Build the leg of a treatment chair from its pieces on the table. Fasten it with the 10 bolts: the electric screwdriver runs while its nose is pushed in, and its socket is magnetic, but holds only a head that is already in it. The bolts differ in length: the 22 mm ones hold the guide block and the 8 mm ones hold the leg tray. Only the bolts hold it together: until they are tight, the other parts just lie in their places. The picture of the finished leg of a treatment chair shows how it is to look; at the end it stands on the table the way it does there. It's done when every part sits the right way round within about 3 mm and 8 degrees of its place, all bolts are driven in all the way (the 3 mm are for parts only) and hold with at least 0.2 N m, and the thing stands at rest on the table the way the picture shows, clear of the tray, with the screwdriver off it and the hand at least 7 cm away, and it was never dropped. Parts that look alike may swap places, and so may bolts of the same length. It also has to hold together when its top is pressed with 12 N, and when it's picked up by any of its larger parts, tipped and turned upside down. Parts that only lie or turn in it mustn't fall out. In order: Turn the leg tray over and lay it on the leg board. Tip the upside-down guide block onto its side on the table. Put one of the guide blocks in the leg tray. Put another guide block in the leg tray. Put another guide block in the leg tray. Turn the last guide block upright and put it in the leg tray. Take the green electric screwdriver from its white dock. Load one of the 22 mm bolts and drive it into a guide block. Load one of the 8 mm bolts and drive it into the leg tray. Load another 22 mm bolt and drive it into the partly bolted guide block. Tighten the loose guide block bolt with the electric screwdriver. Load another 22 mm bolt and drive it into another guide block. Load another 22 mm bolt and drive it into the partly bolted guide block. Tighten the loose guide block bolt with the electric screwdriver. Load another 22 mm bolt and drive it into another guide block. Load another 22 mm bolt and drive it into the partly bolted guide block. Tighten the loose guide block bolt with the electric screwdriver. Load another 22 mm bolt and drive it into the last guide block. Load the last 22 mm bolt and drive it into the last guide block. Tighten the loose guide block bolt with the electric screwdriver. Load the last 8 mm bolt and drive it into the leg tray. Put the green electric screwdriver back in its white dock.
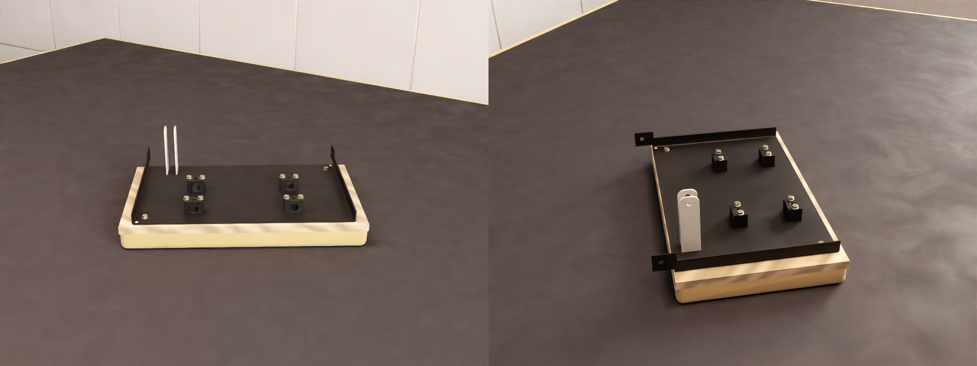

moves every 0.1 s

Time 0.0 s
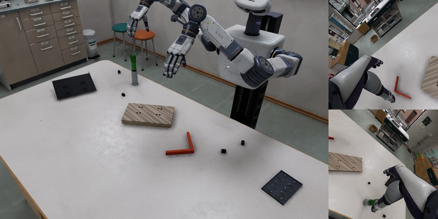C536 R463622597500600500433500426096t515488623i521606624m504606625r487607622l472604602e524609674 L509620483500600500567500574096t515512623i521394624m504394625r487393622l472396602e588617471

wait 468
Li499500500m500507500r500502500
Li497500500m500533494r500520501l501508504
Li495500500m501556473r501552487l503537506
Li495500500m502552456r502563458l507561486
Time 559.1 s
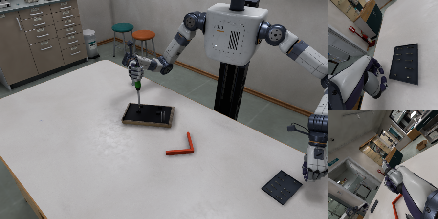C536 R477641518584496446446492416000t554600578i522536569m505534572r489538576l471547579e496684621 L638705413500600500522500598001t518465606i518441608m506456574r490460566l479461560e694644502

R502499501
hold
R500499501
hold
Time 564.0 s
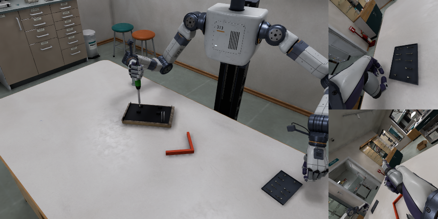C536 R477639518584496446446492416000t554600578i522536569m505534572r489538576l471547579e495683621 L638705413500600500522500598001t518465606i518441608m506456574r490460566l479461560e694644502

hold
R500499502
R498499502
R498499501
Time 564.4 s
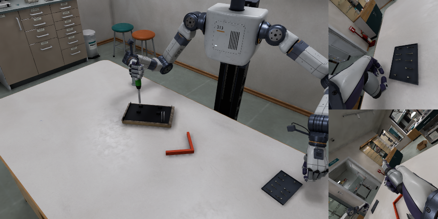C536 R477639519584496446446492416000t554600578i522536569m505534572r489538576l471547579e495683622 L638705413500600500522500598001t518465606i518441608m506456574r490460566l479461560e694644502

R498498499
R499498498
R501498498
hold
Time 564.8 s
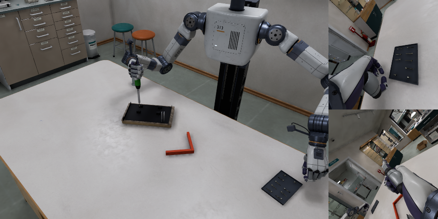C536 R477639518584496446446492416000t554600578i522536569m505534572r489538576l471547579e495683621 L638705413500600500522500598001t518465606i518441608m506456574r490460566l479461560e694644502

R502498500
hold
R500499501
hold
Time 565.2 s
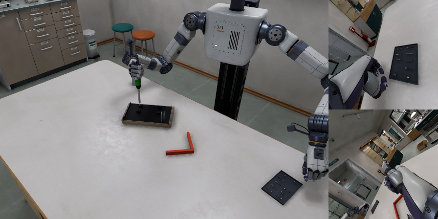C536 R477638518584496446446492416000t554600578i522536569m505534572r489538576l471547579e495683621 L638705413500600500522500598001t518465606i518441608m506456574r490460566l479461560e694644502

hold
hold
hold
R501499500
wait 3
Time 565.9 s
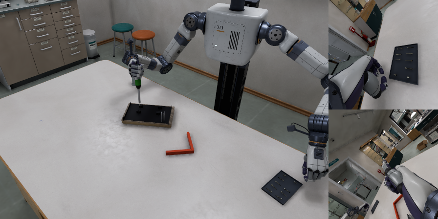C536 R477638518584496446446492416000t554600578i522536569m505534572r489538576l471547579e495683621 L638705413500600500522500598001t518465606i518441608m506456574r490460566l479461560e694644502

hold
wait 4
R500501500
R500504500
R500507500
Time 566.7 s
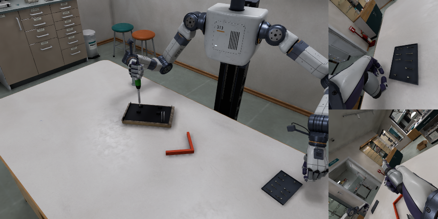C536 R477639518584496446446492416000t554600578i522536569m505534572r489538576l471547579e495683621 L638705413500600500522500598001t518465606i518441608m506456574r490460566l479461560e694644502

R500507500
R500507500
R501508501
R501508501
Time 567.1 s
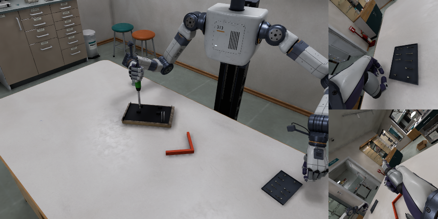C536 R477642518584496446446492416000t554600578i522536569m505534572r489538576l471547579e497684622 L638705413500600500522500598001t518465606i518441608m506456574r490460566l479461560e694644502

R500507500500500501500
R500505500
hold
hold
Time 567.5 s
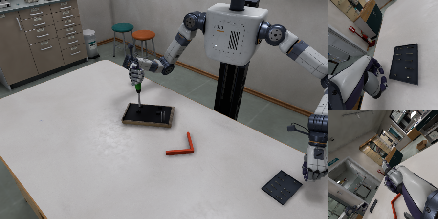C536 R477645518584496446446492416000t554600578i522536569m505534572r489538576l471547579e498685622 L638705413500600500522500598001t518465606i518441608m506456574r490460566l479461560e694644502

R500499500
hold
hold
hold
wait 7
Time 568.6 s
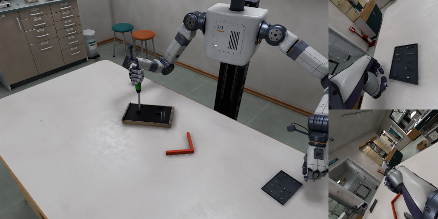C536 R477645518584496446446492416000t554600578i522536569m505534572r489538576l471547579e498685622 L638705413500600500522500598001t518465606i518441608m506456574r490460566l479461560e694644502

hold
hold
hold
hold
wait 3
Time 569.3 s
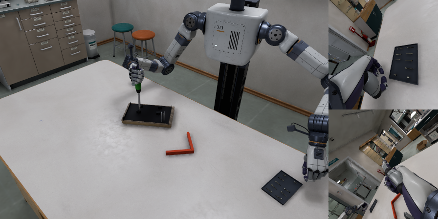C536 R477645518584496446446492416000t554600578i522536569m505534572r489538576l471547579e498685622 L638705413500600500522500598001t518465606i518441608m506456574r490460566l479461560e694644502

hold
hold
hold
hold
hold
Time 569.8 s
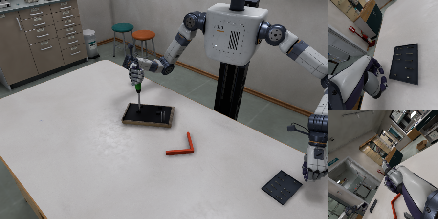C536 R477645518584496446446492416000t554600578i522536569m505534572r489538576l471547579e498685622 L638705413500600500522500598001t518465606i518441608m506456574r490460566l479461560e694644502

hold
hold
hold
hold
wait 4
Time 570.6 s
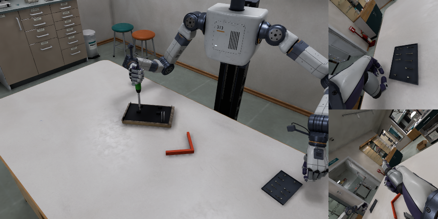C536 R477645518584496446446492416000t554600578i522536569m505534572r489538576l471547579e498685622 L638705413500600500522500598001t518465606i518441608m506456574r490460566l479461560e694644502

hold
hold
hold
hold
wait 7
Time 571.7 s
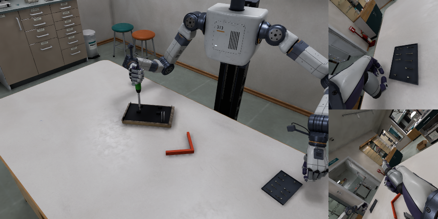C536 R477645518584496446446492416000t554600578i522536569m505534572r489538576l471547579e498685622 L638705413500600500522500598001t518465606i518441608m506456574r490460566l479461560e694644502

hold
hold
hold
hold
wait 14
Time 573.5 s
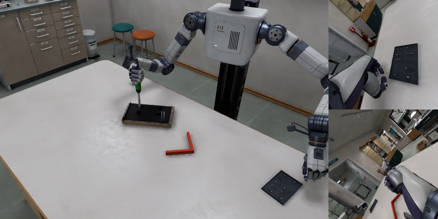C536 R477645518584496446446492416000t554600578i522536569m505534572r489538576l471547579e498685622 L638705413500600500522500598001t518465606i518441608m506456574r490460566l479461560e694644502

hold
hold
hold
hold
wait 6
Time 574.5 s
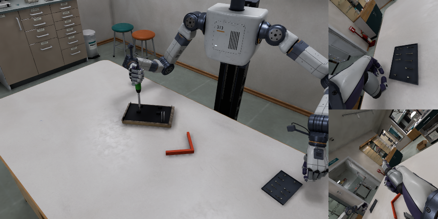C536 R477645518584496446446492416000t554600578i522536569m505534572r489538576l471547579e498685622 L638705413500600500522500598001t518465606i518441608m506456574r490460566l479461560e694644502

hold
hold
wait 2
R500502503
R499504506
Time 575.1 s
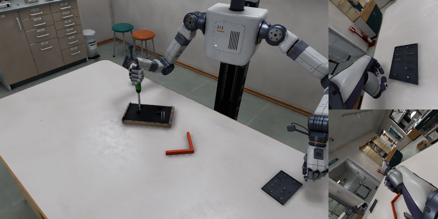C536 R477645518584496446446492416000t554600578i522536569m505534572r489538576l471547579e498685622 L638705413500600500522500598001t518465606i518441608m506456574r490460566l479461560e694644502

R499505508
R499505509
R500505509
R500504508
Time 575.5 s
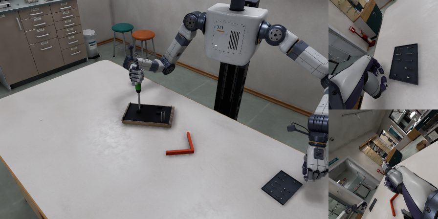C536 R476647522584496446446492416000t554600578i522536569m505534572r489538576l471547579e500685624 L638705413500600500522500598001t518465606i518441608m506456574r490460566l479461560e694644502

R500503506
hold
hold
hold
hold
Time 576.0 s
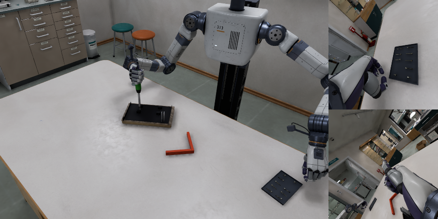C536 R476648523584496446446492416000t554600578i522536569m505534572r489538576l471547579e500686625 L638705413500600500522500598001t518465606i518441608m506456574r490460566l479461560e694644502

hold
hold
hold
hold
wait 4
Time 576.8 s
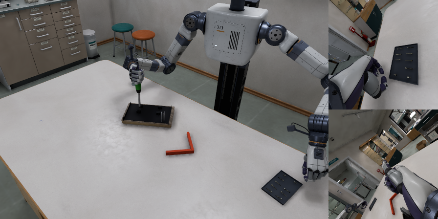C536 R476648523584496446446492416000t554600578i522536569m505534572r489538576l471547579e500685625 L638705413500600500522500598001t518465606i518441608m506456574r490460566l479461560e694644502

hold
hold
hold
hold
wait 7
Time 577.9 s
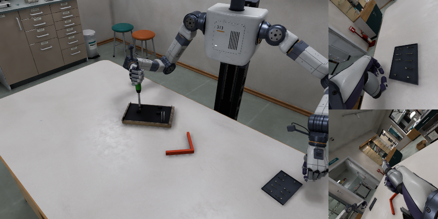C536 R476648523584496446446492416000t554600578i522536569m505534572r489538576l471547579e500685625 L638705413500600500522500598001t518465606i518441608m506456574r490460566l479461560e694644502

hold
R501499499
R501501492504500501500
R502503483509500501500
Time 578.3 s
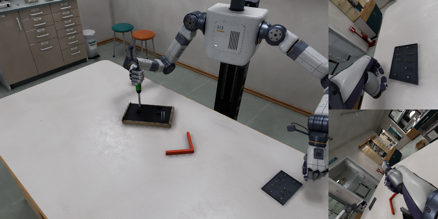C536 R477648521584498446446494416000t554600578i522536569m505534572r489538576l471547579e500685625 L638705413500600500522500598001t518465606i518441608m506456574r490460566l479461560e694644502

R501504483509500501500
R501503491
hold
R501501501
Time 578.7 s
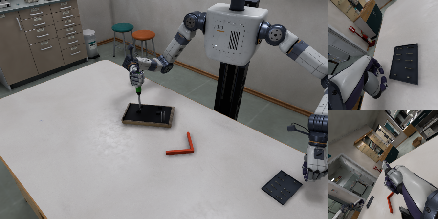C536 R477649518584501446446499416000t554600578i522536569m506534572r489538576l471547579e496683624 L638705413500600500522500598001t518465606i518441608m506456574r490460566l479461560e694644502

R500501501
hold
hold
R500500500
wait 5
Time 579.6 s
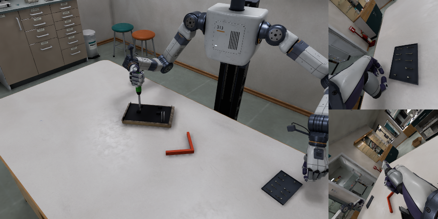C536 R477650518584502446446499416000t554600578i522536569m506534572r489538576l471547579e496683624 L638705413500600500522500598001t518465606i518441608m506456574r490460566l479461560e694644502

hold
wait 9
R500499500
R500498500
R499498499
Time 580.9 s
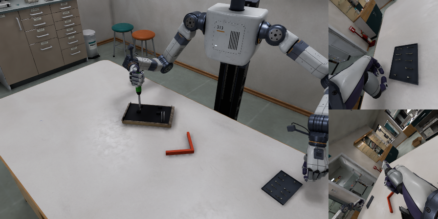C536 R477649518584501446446499416000t554600578i522536569m506534572r489538576l471547579e496683624 L638705413500600500522500598001t518465606i518441608m506456574r490460566l479461560e694644502

R499498498
hold
hold
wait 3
R500499500500500501500
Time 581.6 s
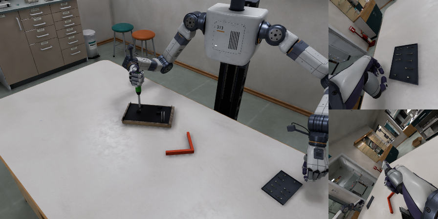C536 R477649517584501446446499416000t554600578i522536569m506534572r489538576l471547579e496683624 L638705413500600500522500598001t518465606i518441608m506456574r490460566l479461560e694644502

R500500501
R501500502
R501501503500500501500
hold
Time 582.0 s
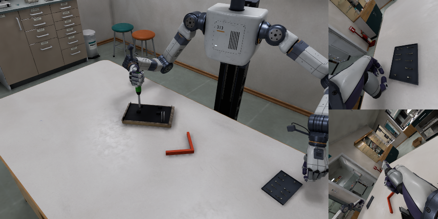C536 R477649518584501446446498416000t554600578i522536569m506534572r489538576l471547579e496683624 L638705413500600500522500598001t518465606i518441608m506456574r490460566l479461560e694644502

R500501501
hold
R500501500
hold
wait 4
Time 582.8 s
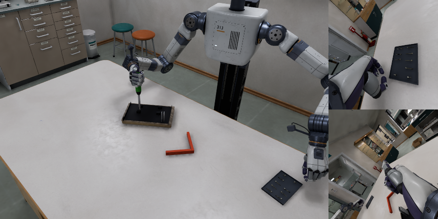C536 R477650518584502446446498416000t554600578i522536569m506534572r489538576l471547579e496683624 L638705413500600500522500598001t518465606i518441608m506456574r490460566l479461560e694644502

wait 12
R499499500
R500498499
R500498498
R501498498
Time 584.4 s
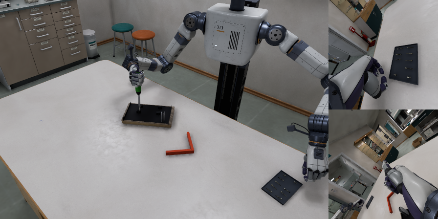C536 R477649518584502446446498416000t554600578i522536569m506534572r489538576l471547579e496683624 L638705413500600500522500598001t518465606i518441608m506456574r490460566l479461560e694644502

hold
hold
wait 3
R500500500
R500500501499500501500
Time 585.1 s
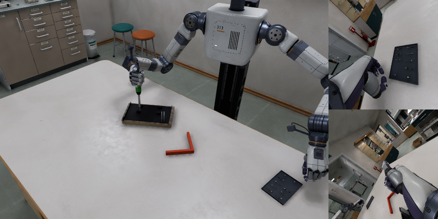C536 R477649517584501446446498416000t554600578i522536569m506534572r489538576l471547579e496683624 L638705413500600500522500598001t518465606i518441608m506456574r490460566l479461560e694644502

R500501501
hold
R500501501
hold
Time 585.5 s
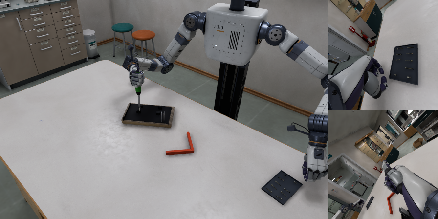C536 R477649518584501446446497416000t554600578i522536569m506534572r489538576l471547579e497684624 L638705413500600500522500598001t518465606i518441608m506456574r490460566l479461560e694644502

hold
hold
hold
hold
hold
Ri500501497
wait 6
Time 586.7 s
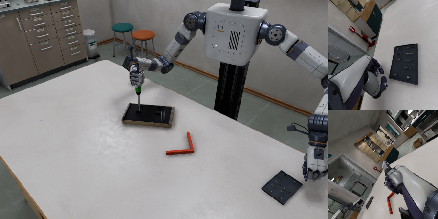C536 R477650518584502446446497416000t554600578i522536568m506534572r489538576l471547579e496684624 L638705413500600500522500598001t518465606i518441608m506456574r490460566l479461560e694644502

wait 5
R499500500500500499500
hold
R500499499501500499500
R501499500501500499500
R501499501
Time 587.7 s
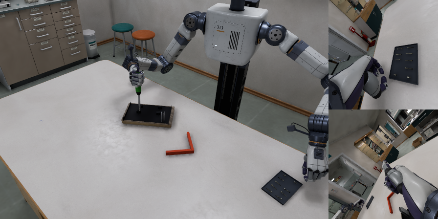C536 R477649518584501446446498416000t554600578i522536568m506534571r489538576l471547579e496683624 L638705413500600500522500598001t518465606i518441608m506456574r490460566l479461560e694644502

R500499502
hold
R499499501
R498499500
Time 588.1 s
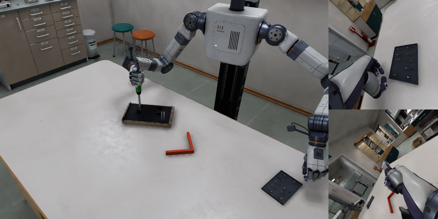C536 R477649518584501446446499416000t554600578i522536568m506534571r489538576l471547579e496683624 L638705413500600500522500598001t518465606i518441608m506456574r490460566l479461560e694644502

R499499499
R500499498
R501500498
R502500499
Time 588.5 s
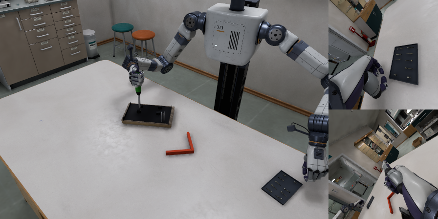C536 R477649518584501446446498416000t554600578i522536568m506534571r489538576l471547579e496683624 L638705413500600500522500598001t518465606i518441608m506456574r490460566l479461560e694644502

R501500501
hold
R500500501
hold
